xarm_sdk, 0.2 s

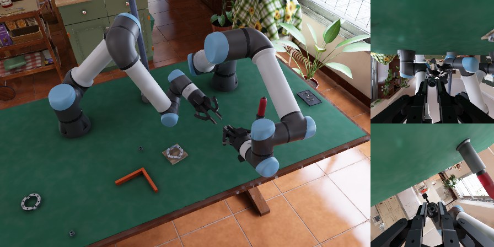R 400 187 883, 90 32 -31, -13 86 49, 22. L 513 195 903, -97 0 -26, 0 -100 -1, 16. Camera 1264 -281 1825, -66 25 -71, 38 92 -4
right.set_servo_cartesian([399.8, 187.4, 883.4, 122.6, 54.6, 137.0])
right.set_gripper_position(221)
left.set_servo_cartesian([513.1, 194.6, 903.0, -178.5, 74.8, 1.6])
left.set_gripper_position(158)

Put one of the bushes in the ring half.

right.set_servo_cartesian([408.8, 187.2, 886.1, 122.6, 54.6, 136.9])
left.set_servo_cartesian([513.1, 194.5, 903.1, -158.9, 73.5, 21.8])
left.set_gripper_position(93)
